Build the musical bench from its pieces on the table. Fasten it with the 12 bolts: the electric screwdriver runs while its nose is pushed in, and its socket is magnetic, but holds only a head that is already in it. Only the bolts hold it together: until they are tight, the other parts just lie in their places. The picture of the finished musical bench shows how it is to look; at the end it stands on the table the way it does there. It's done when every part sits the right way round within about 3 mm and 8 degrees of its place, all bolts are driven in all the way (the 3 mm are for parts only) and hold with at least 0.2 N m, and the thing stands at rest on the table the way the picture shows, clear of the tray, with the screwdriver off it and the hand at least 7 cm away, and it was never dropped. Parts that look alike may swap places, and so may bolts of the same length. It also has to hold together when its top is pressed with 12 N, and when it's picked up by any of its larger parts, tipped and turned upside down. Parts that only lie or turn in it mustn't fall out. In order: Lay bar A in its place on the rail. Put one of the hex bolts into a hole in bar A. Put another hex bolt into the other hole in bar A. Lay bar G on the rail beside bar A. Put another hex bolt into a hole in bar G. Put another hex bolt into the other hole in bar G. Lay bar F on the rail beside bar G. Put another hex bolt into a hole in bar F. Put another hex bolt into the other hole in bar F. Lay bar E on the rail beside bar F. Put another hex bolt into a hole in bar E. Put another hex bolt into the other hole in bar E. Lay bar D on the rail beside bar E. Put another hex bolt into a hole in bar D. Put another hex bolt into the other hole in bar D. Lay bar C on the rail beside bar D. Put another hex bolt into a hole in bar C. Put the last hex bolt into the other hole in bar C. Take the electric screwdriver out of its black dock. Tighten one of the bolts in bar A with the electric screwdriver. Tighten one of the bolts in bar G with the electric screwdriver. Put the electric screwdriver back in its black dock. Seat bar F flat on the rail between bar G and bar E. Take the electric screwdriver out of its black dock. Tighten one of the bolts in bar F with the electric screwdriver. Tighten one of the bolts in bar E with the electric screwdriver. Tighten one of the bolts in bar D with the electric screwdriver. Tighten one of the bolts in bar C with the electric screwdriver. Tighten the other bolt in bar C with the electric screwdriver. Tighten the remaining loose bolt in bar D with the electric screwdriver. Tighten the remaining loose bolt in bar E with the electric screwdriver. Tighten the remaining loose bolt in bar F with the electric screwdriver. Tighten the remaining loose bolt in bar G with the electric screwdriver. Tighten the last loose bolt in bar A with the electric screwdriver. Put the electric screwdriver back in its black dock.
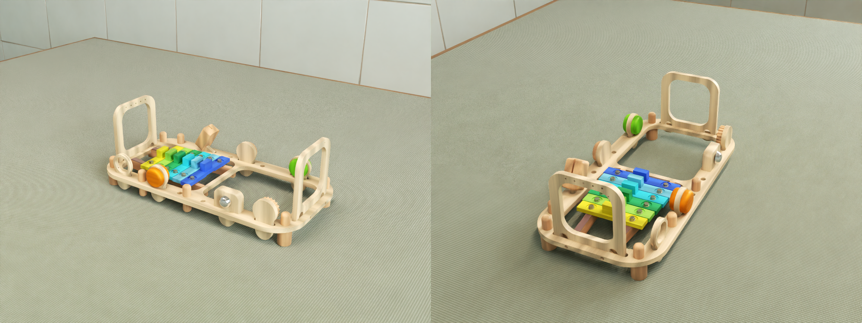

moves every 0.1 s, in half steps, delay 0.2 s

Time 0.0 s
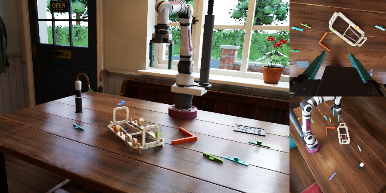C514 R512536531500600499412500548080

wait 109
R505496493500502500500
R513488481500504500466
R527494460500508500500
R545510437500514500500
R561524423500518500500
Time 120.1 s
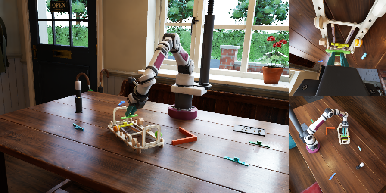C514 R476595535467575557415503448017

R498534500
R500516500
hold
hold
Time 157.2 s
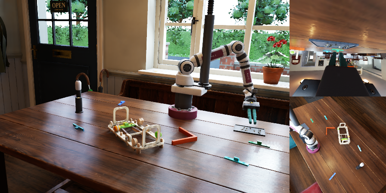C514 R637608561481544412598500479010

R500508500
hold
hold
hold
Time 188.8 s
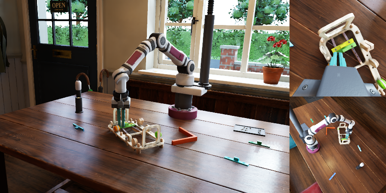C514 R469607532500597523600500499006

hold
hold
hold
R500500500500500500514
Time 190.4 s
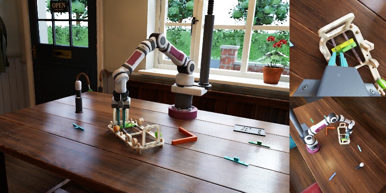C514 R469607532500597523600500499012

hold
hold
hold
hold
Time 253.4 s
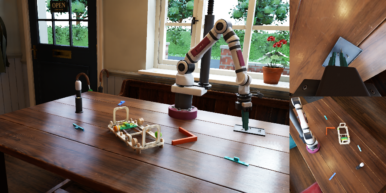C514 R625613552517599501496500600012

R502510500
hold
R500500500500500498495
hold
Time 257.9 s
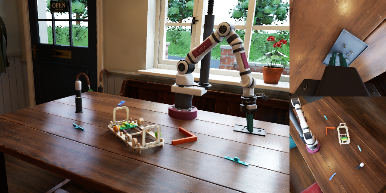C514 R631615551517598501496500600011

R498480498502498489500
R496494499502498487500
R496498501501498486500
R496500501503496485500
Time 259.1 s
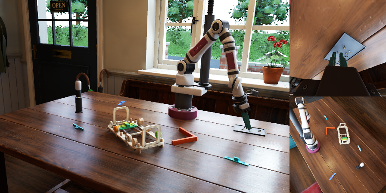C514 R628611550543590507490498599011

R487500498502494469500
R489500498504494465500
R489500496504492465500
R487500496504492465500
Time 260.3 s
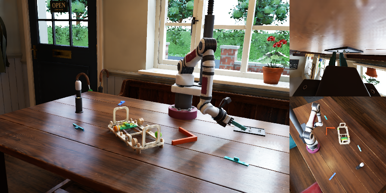C514 R621611549587545521476500597011

hold
hold
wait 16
R513500504502500498500
R536500509
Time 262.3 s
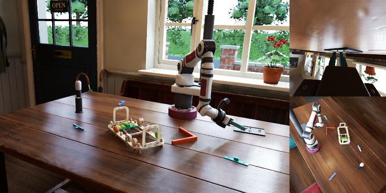C514 R621611549587545522475500597011

R545504512
R540508509
R527512505
R513512502
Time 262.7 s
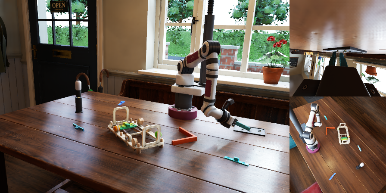C514 R628611551587544522475500597011

R502508502
R500504500500500500489
hold
hold
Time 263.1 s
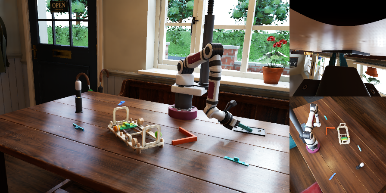C514 R630613551587543522475500597011

hold
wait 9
R494496501
R488490500
R485486497
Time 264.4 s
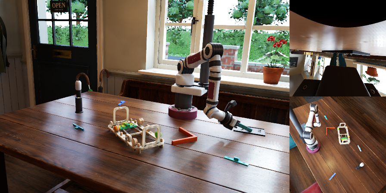C514 R630613551587543522475500597006

R487486496
R491492498
hold
R500500500
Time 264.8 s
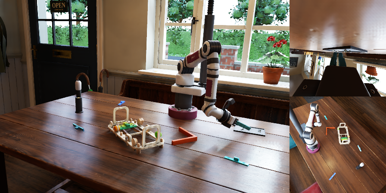C514 R627611551587544522475500597006

hold
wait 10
R498494498
R493476493504502501500
R483462483511502504500
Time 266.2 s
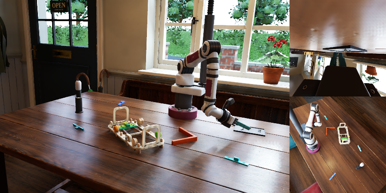C514 R627610551587544522475500597006

R464464462520504507500
R443474448529508511500
R428482444532510516500
R421486448530512521500
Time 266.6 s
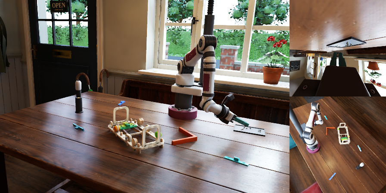C514 R620603543586545525479486597006

R413490451529512523500
R410492456527514525500
R409494460525514526500
R406494463524514528500
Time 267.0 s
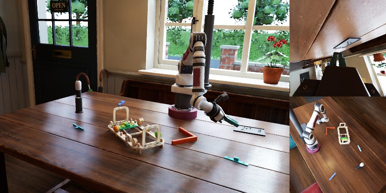C514 R602601533581552527492463593006

R406496467524516528500
R405498469522518530500
R405500473520518531500
R406500479518518529500
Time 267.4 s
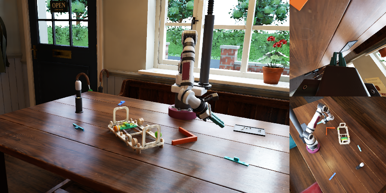C514 R585599527574561528509450586006

R405498483518520529500
R406496485516520532500
R406496487516520532500
R408496487516522530500
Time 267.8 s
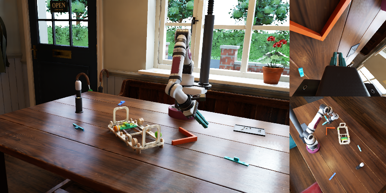C514 R562599522563573526535443575006

R406496487513524528500
R404494489514524530500
R405492493514524530500
R406492495512524530500
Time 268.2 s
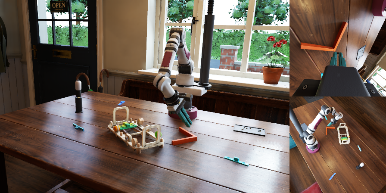C514 R542597519552582524558446561006

R406490499511524528500
R405488504511524528500
R405492506509526529500
R406496508509526529500
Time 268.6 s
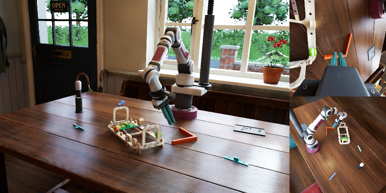C514 R522595519539589524578455544006

R406498509509526527500
R407498513507526527500
R407500515508528529500
R410502517508528529500
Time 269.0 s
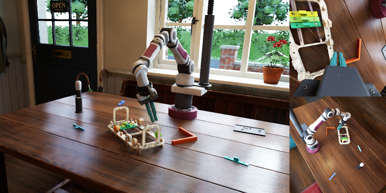C514 R502594521526594523592469525006

R410502521508526529500
R413502523505526528500
R415506524505528528500
R421514525505526526500
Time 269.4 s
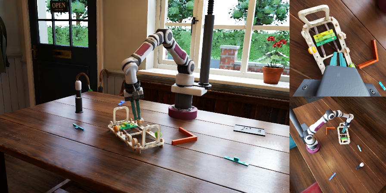C514 R486594525513596523599485507006

R443534519504520520500
R463548511503512514500
R485544505
R498530500
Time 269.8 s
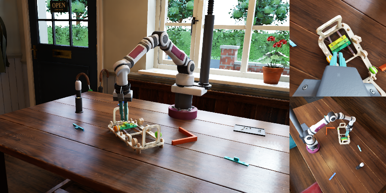C514 R472599529503597525599500489006

R502516500
hold
hold
hold
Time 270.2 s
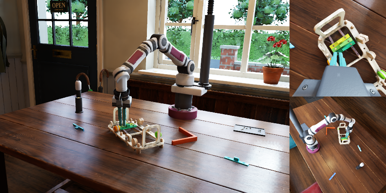C514 R471604529501597525599502488006

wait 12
R500500500498500502500
R502502498496498503500
R502504498497496505500
R500504498499494504500
R500504500
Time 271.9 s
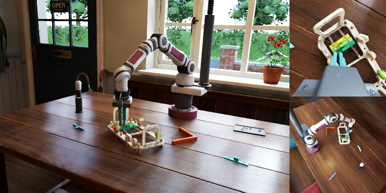C514 R471605529500597524599503489006

hold
hold
hold
hold
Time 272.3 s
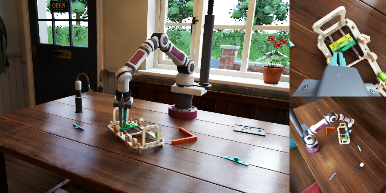C514 R471605529498597523600504491006

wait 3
R500500498502500500500
R498500498504502497500
R498500498503504495500
R498500498503504495500
R500502500503504495500
hold
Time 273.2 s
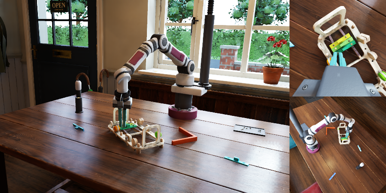C514 R471605529500597525599502490006

hold
hold
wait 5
R500502500
R500506500
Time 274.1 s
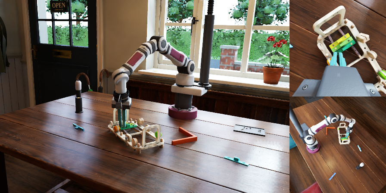C514 R471605529502596526599501488006

R500508500
R500506500
R500504500
hold
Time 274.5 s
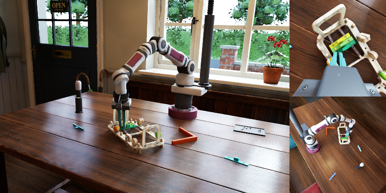C514 R471607529502596527599501488006

hold
hold
hold
hold
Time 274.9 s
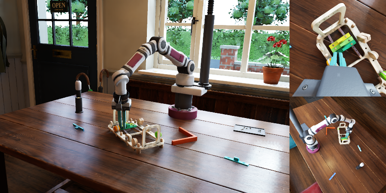C514 R471607529502596526599501488006

hold
hold
R500500500500500500514
R500500500500500500506
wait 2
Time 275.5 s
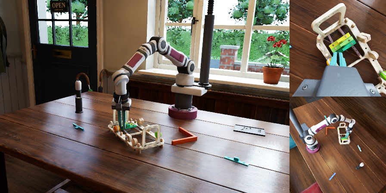C514 R471607529502596526599501488012

hold
hold
hold
hold
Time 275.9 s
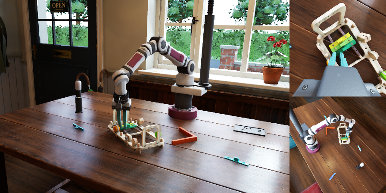C514 R471607529502596526599501488012

hold
hold
hold
hold
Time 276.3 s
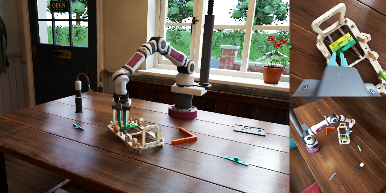C514 R471607529502596526599501488012

hold
hold
hold
hold
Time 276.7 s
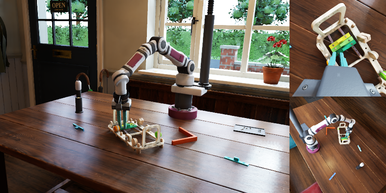C514 R471607529502596526599501488012

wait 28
R500484498
R502462498
R508444488500492498500
R517436472497482496534
R527448460497472494500
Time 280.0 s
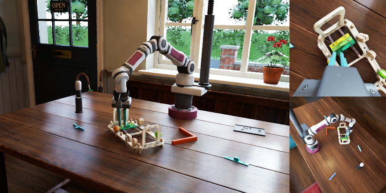C514 R471603528502596526599501488012

R534466455497466494500
R535478451497464494500
R535480451497464493500
R540482454497464493500
